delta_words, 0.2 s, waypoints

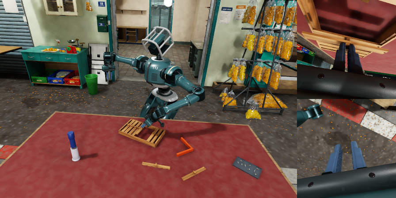R -340 590 1514, 0 100 0, -84 0 -55, 20. L -15 791 1071, -55 77 32, -47 2 -88, 7. Base. Camera 1625, 1 47 88, 100 -3 0

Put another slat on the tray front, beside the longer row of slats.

L down 1 ccw 1 close 7 B500500500
